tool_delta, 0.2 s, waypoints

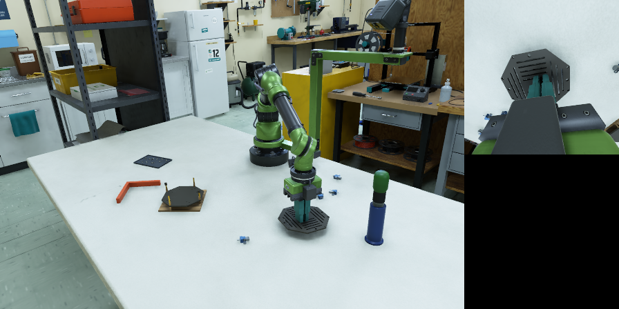R 168 548 824, 0 100 1, -94 0 -35, 7. Camera 590, -2 38 92, 100 6 0

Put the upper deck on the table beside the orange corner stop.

R495517459500501511493
